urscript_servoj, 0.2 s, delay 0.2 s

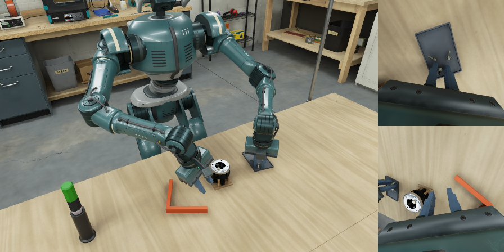R joints 73 28 -79 68 89 -72 16, 579 -118 81, 5 34 -94, 35 -89 -30, 30. L joints 64 15 -71 59 63 -99 -1, 530 143 17, -17 15 -98, 67 74 0, 17. Torso joints 360. Base. Camera 1119 -418 721, -75 35 -56, 46 89 -5
servoj([1.2810, 0.4936, -1.3858, 1.1820, 1.5613, -1.2609, 0.2814]) # right
rq_move(186) # right
servoj([1.1186, 0.2703, -1.2476, 1.0380, 1.0966, -1.7312, -0.0218]) # left
rq_move(216) # left
set_torso([0.360])
set_base([0.000, 0.000, 0.0000])

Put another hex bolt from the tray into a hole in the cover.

servoj([1.1101, 0.2948, -1.2437, 1.0809, 1.0987, -1.7402, -0.0070]) # left
rq_move(217) # left
